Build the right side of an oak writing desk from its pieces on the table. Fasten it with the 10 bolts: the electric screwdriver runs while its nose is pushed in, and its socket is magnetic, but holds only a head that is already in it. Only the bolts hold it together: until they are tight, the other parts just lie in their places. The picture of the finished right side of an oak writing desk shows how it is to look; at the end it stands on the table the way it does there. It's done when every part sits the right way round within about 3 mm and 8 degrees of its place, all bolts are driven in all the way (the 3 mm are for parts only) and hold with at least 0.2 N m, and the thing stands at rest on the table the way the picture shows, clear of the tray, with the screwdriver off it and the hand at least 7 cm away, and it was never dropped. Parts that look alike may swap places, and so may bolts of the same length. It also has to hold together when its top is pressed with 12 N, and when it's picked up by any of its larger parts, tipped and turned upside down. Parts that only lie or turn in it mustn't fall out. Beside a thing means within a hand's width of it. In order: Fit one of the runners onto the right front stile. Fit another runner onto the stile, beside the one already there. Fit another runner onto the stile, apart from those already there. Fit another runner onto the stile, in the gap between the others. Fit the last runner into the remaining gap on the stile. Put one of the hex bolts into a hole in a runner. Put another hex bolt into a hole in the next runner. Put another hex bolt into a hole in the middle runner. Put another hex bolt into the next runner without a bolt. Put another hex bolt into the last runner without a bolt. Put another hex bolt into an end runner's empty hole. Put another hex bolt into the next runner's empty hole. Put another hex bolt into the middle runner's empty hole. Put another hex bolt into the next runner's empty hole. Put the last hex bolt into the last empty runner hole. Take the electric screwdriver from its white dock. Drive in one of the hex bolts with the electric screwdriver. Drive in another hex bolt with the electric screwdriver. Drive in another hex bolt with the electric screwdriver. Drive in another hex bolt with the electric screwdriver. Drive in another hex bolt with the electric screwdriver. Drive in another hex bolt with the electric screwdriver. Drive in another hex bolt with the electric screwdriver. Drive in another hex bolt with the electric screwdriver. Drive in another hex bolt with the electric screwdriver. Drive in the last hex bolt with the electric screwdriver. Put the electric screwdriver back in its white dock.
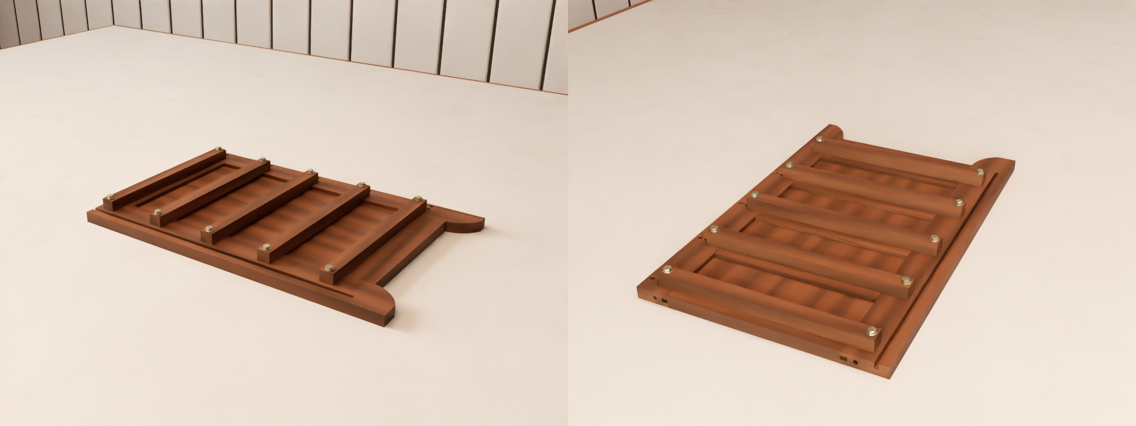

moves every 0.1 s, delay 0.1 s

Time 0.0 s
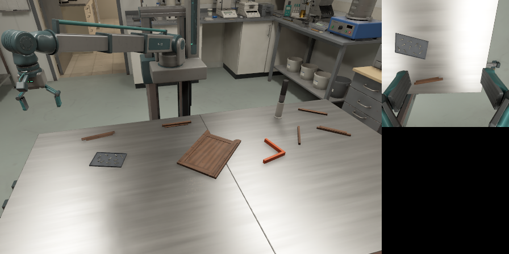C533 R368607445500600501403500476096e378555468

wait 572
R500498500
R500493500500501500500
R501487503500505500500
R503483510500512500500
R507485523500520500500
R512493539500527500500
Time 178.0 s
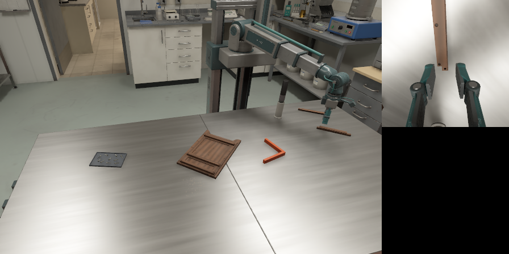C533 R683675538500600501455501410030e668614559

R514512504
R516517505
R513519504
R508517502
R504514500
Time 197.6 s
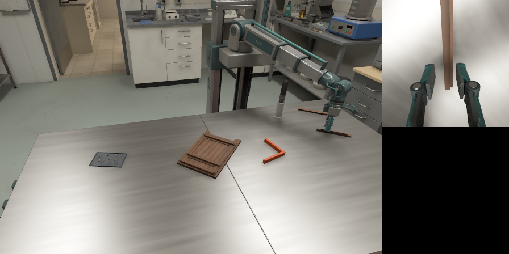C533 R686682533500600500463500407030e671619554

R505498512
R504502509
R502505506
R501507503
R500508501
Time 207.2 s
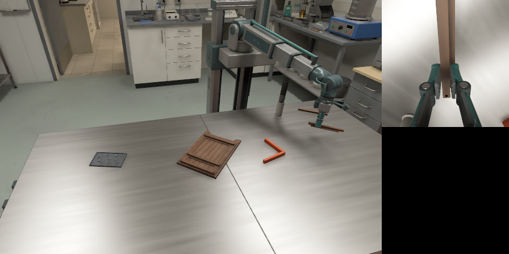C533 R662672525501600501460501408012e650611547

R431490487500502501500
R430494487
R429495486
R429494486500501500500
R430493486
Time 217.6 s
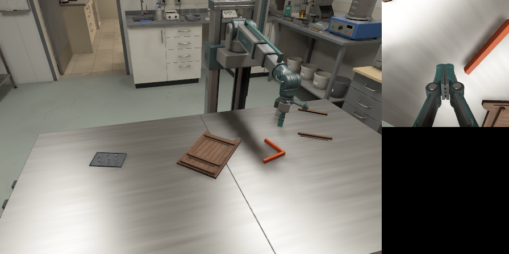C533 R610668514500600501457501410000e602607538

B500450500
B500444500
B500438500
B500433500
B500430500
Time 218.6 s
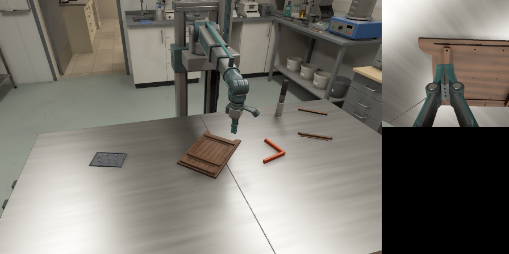C533 R545668499500600501457501410000e536607522

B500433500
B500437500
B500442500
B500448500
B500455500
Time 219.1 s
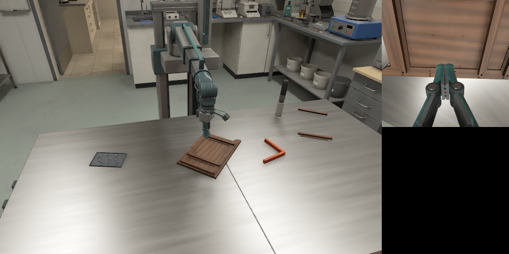C533 R513668491500600501457501410000e505607515

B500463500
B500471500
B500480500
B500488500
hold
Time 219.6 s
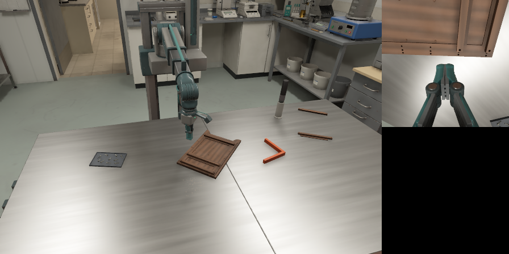C533 R497668487500600501457501410000e491607511

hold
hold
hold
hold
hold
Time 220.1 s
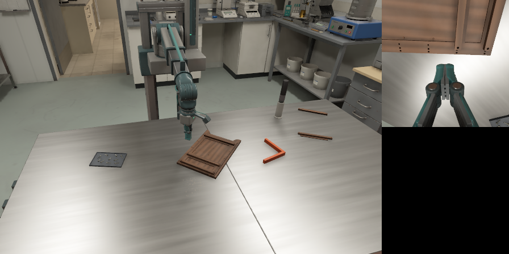C533 R497668487500600501457501410000e491607511

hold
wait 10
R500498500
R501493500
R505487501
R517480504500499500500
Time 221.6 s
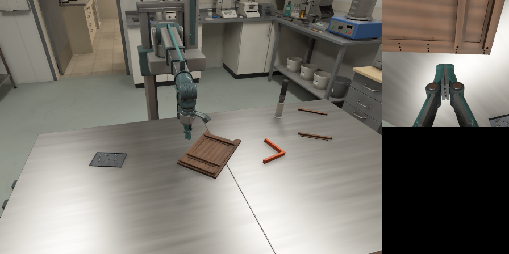C533 R497666487500600501457501410000e491606511

R532476507500498500500
R548477511
R558481514500498500530
R565486517500498500500
R569491519500497500500
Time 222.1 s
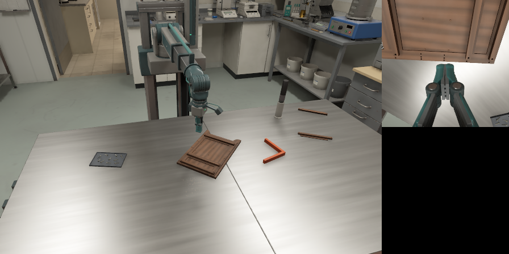C533 R515658491500600501459500409002e506599515

R571494518
R571496518
R571497517500498499500
R570498517
R571499517500498499500
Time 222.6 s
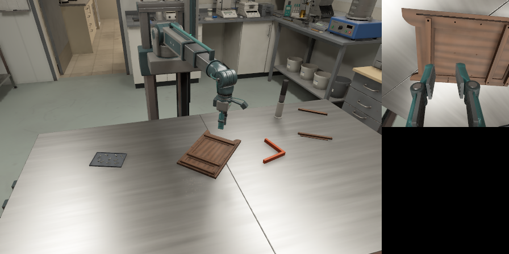C533 R543656498500600500462500407030e530597521

R571499516
R571499516500498500500
R570500516
R571502516
R572505517501499499500
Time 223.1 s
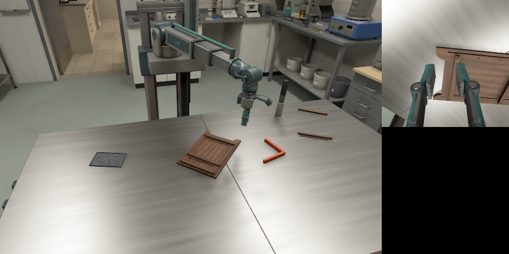C533 R570656504499600500464500407030e555597525

R573507517501498499500
R573508517
R572508518500498500500
R572508519
R572507518500498500500
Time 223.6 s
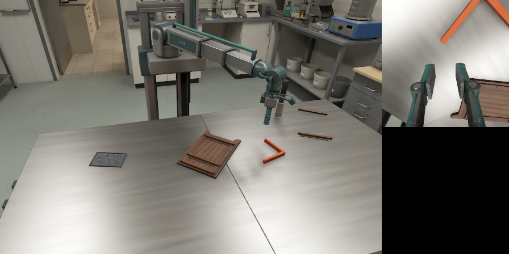C533 R599659511499600501466500406030e581600529

R572507517
R572509517500498499500
R571511517
R571513516500498499500
R570515515
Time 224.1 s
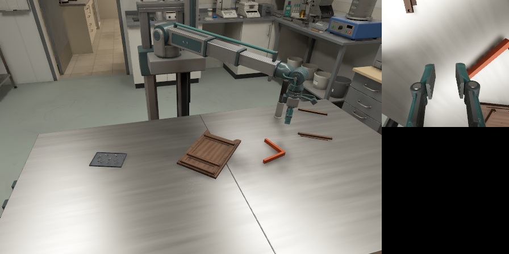C533 R627663518499600500468500405030e607603534

R569519516500498500500
R564522517500497500500
R550525514
R533524509
R517520504500499499500
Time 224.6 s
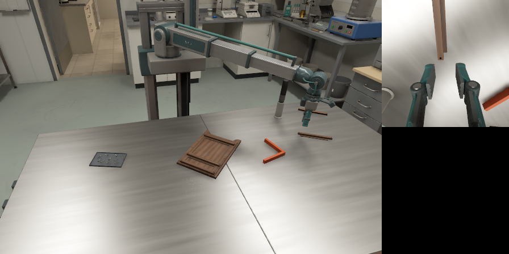C533 R650671524499600500471500404030e629611537

R507515502
R502509500
hold
hold
hold
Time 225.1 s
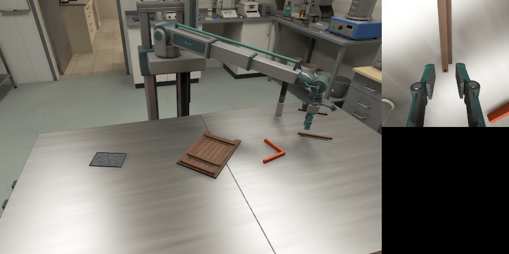C533 R652675524500600500471500404030e631614538

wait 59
R503502500
R506506499
R510513499
R512521498
R510526499
R506528499
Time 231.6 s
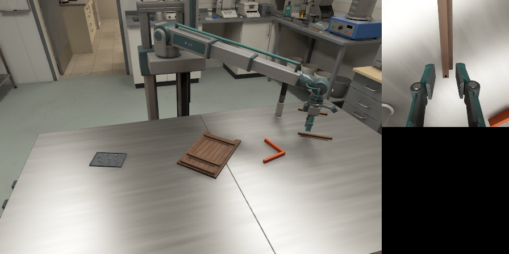C533 R655679523500600500471500404030e634619537

R503524500
R501518500
R501510500
hold
R500502500
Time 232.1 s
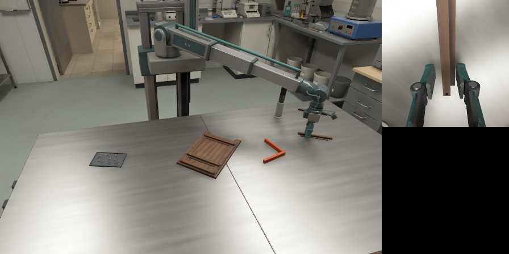C533 R656687523500600500471500404030e635625537

R500501500500500500470
hold
hold
hold
hold
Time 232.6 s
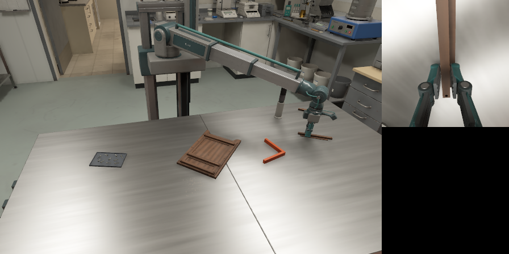C533 R656687523500600500471500404012e635625537

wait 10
R500499500
R499494500
R498487500
R491477499
R482469497500502500500
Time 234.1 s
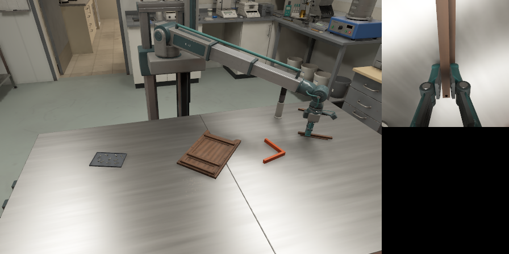C533 R656685523500600500471500404011e634623537

R465467494500503500500
R450470492500504500500
R439477490
R435482490500503500500
R433485488500503501500
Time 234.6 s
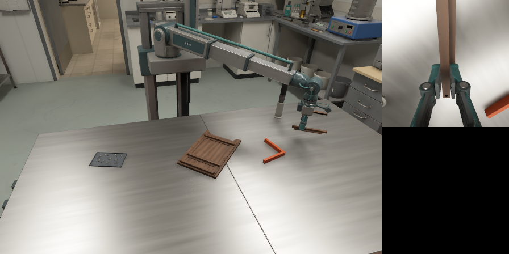C533 R640674521500600500468500405011e616613535

R433487487500503501500
R432489486500503501500
R432492487500503500500
R431494488500503500500
R432496488500503500500
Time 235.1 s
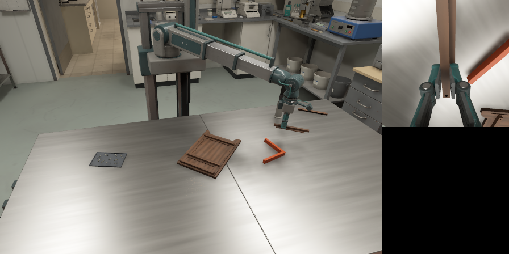C533 R613669516500600501464500407011e591609532

R433498488
R435499488500502501500
R434499489500502501500
R433499489500503501500
R432500489500503500500
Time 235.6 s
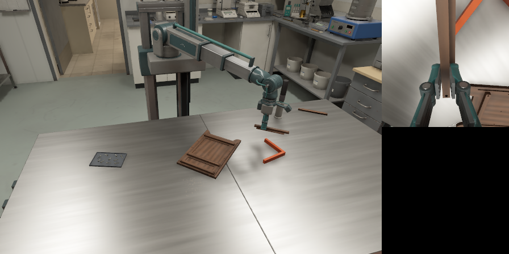C533 R587668511500600501461501408011e567608529

R432501488500503500500
R430501488
R429502488500503501500
R428502488
R428503488499503501500
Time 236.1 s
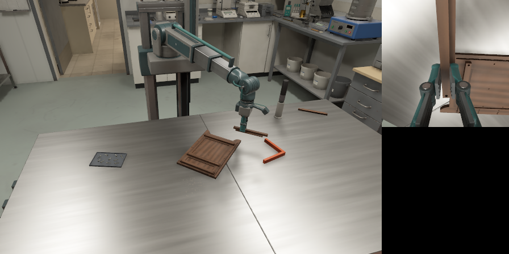C533 R559669506500600501457501410011e542608527

R428505488499503500500
R430509490500503500500
R433515490500504500500
R440520490500504501500
R454521492500504501500
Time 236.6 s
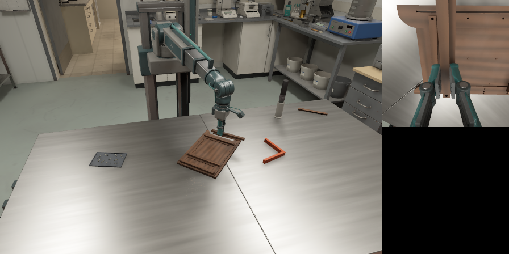C533 R532672502500600501454501411011e518611524

R469521496
R483519499
R492515500
R496510500
hold
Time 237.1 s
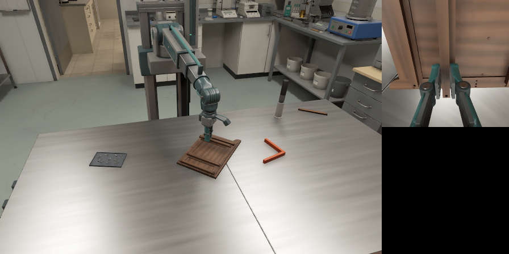C533 R521680500500600501451501413011e512617523

hold
hold
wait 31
R501502500
R502504500
R502507500499501500500
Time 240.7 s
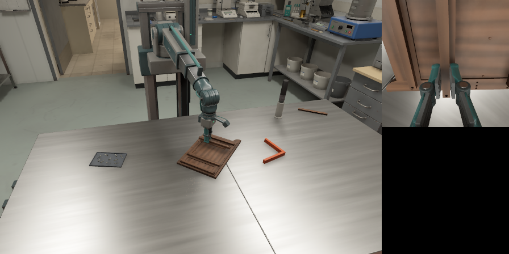C533 R521681500500600501451501413011e512618523

R501509500
R500510501
R500509501
R500507501
R501505501
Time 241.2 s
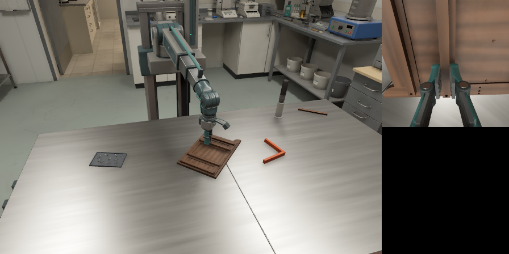C533 R521684501500600500450500413011e512621524

R500503501
R500503500
R499502501
R498502501
hold
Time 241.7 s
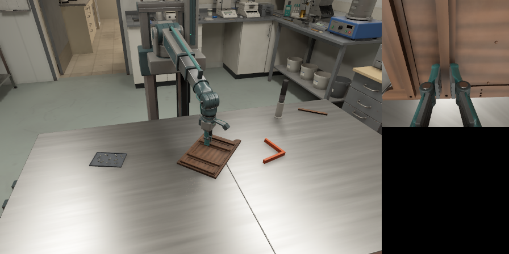C533 R521685501500600500450500413011e512622524

R498502500
hold
hold
R499502501
R499502501
